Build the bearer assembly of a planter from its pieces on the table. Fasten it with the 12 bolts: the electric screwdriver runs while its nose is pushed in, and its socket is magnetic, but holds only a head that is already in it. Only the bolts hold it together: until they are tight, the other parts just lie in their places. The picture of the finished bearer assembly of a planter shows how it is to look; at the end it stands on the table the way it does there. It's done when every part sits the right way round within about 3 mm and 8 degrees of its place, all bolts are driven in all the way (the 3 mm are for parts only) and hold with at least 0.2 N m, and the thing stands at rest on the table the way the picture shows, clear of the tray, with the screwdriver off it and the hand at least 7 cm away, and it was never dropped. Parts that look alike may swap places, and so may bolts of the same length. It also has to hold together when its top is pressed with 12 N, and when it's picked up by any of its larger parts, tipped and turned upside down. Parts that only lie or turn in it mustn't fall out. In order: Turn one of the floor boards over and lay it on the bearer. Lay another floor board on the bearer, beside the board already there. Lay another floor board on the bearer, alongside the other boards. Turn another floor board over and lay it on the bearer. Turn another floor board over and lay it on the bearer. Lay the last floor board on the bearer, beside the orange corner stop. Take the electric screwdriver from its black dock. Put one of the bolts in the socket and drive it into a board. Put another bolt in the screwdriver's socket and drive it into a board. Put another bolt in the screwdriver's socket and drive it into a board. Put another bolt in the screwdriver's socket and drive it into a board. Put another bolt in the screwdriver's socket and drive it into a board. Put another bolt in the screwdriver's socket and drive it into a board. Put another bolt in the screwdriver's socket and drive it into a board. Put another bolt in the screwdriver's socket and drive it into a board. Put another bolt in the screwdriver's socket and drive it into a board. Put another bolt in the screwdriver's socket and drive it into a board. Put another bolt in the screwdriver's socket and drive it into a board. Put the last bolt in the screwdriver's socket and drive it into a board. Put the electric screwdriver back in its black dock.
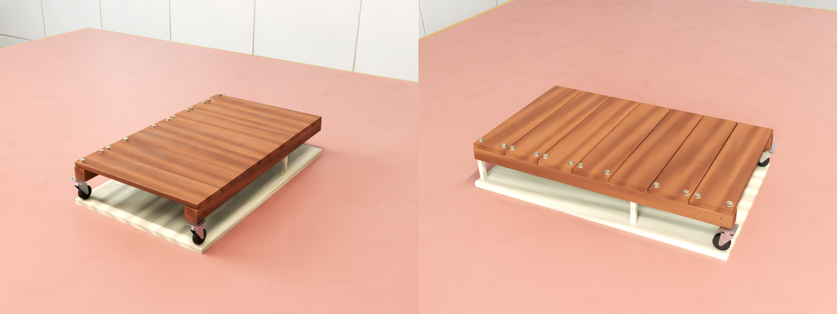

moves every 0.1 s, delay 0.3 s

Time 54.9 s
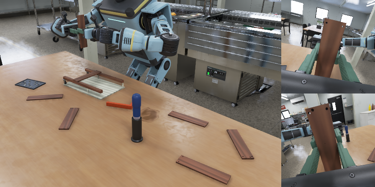C526 R418579606570500429429501430042e358601716 L419575606431500572572500569050e533585560

L498497501
hold
hold
L500500500500500500484
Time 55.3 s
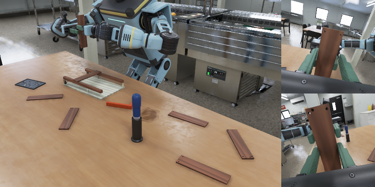C526 R418579606570500429429501430042e358601716 L418571606431500572572500569050e533583560

hold
hold
hold
hold
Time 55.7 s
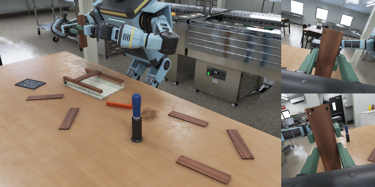C526 R418579606570500429429501430042e358601716 L418571606431500572572500569043e532583560

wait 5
L500500501499500500514
L500500501499500500508
hold
hold
hold
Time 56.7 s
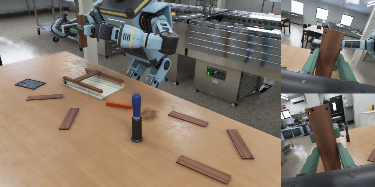C526 R418579606570500429429500430042e358601716 L418571606431501572572500569047e532583560

hold
L499500501
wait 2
L500500500500500500483
hold
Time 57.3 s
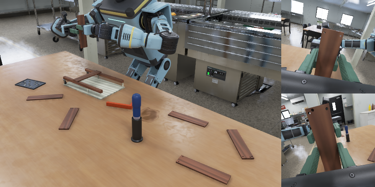C526 R418579606570500429429501430042e358601716 L418571607431501572572500569050e532583560

hold
hold
hold
hold
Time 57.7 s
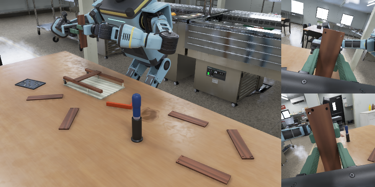C526 R418579606570500429429501430042e358601716 L418571607431501572572500569042e532583560

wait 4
R500500499500500500518
R499500500
R498500501 L501500501
R495500504
R491501509
R485501515
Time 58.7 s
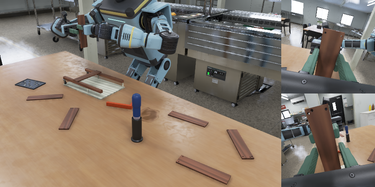C526 R418579606570500429429500430056e358601716 L418571607431501572572500569042e532583560

R479499520
R479499522
R481501521
R487501515
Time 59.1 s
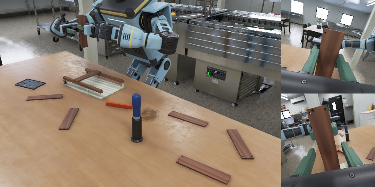C526 R414579610570500429429501430060e358602720 L418571607431501572572500569042e532583560

hold
hold
hold
hold
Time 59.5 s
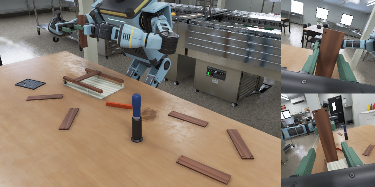C526 R406579618570500429429500430060e357604730 L418571607431501572572500569042e532583560

hold
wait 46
R499501501500500502500 L501501501499501500500
R497504505500499507500 L503505504495504501500
R493507511499497514500 L505512508490507502500
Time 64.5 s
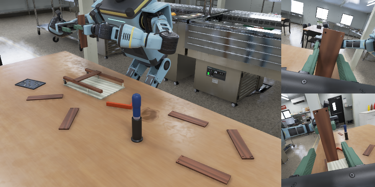C526 R406579618570500429429501430060e357604730 L418571607431501572572500569042e532583560

R488511518497494523500 L508521511482512502500
R484513523497492530500 L511528512477516503500
R480515527498491533500 L513532512474518503500e487490498
R477515529499490533500 L513533509474518502500
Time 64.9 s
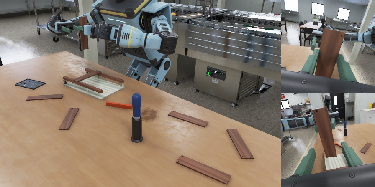C526 R404582622572510431432489428060e356602732 L420575609437508577577509563042e531583560

R473514531500489532500 L513532506474517501500
R469514532501489531500e496477517 L513533503473517501500
R468512532502489530500 L513531499473517501500
R468511532504488530500 L513530496473517500500e485485500
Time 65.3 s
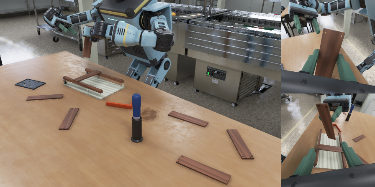C526 R395588634568543440456458420060e354593738 L425589614457537583589531532042e526579559

R468509533505488528500 L513529492473517499500
R466507536506488526500 L512529489472517499500
R465506539508489525500 L511527487472516498500
R464505541509489523500 L509525484472515498500
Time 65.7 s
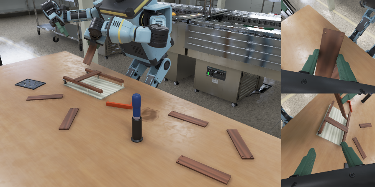C526 R381593648550573453493449414060e353584745 L431603613477568570592538493042e520575559

R463504542511489521500 L508524482472514497500
R462502542512489519500 L506521481473513497500e484484503
R464500543512490517500 L505516480474512497500
R468498542513491515500 L505511483478509498500
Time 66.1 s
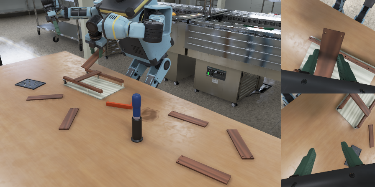C526 R365595666527591470524463410060e354578752 L436615606493592539587525458042e514569559

R473497539513492512500e504490513 L504507489485506499500
R478496533510494509500 L502503493492503499500
R485497523507496505500e504492511 L500501497497501499500
R492499514505498503500
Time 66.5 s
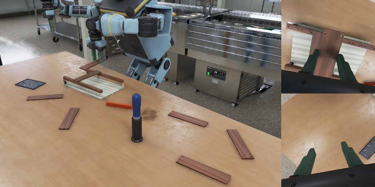C526 R350595685507599490544488411060e355574759 L438621598500600505579503439042e507564560

hold
R500501501 L501501500500500500500
R500500500
hold
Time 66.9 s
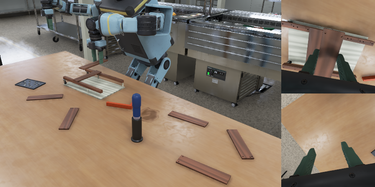C526 R344594694500600500549500413060e357570763 L438622597501600500578500438042e506562561

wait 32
L499503499
L498510497
L497518495501500499500
L496526494502499498500
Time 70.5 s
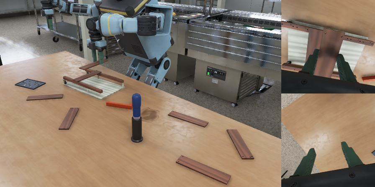C526 R344594694500600500549500413060e357571763 L439622597501600500578500438042e506562561

L496528494
L496523494501499499500
L496516496
L498511499
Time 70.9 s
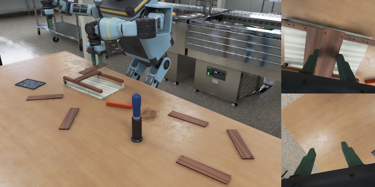C526 R344594694500600500549500413060e357571763 L437629595502600502578499438042e505566561

L500508500
L500506500
L500504500
L500503500
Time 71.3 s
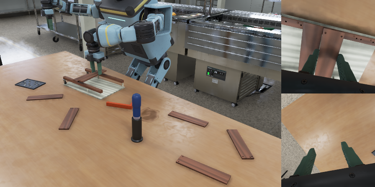C526 R344594694500600500549500413060e357571763 L436637593503600503579499439042e504571561

hold
hold
L500500500501500500500
hold
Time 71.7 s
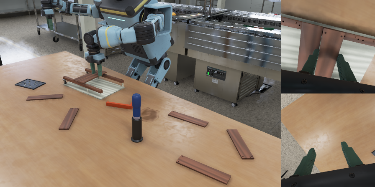C526 R344594694500600500549500413060e357571763 L436639593503600502579499439042e504572561

hold
hold
hold
hold
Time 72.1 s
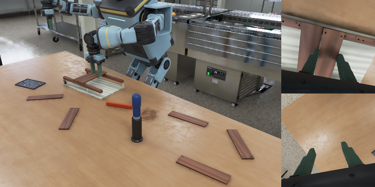C526 R344594694500600500549500413060e357571763 L436639593503600503579500439042e504572561

L501501500
hold
L500502500
L500502500
L500502499
L500503499
L500500500
hold
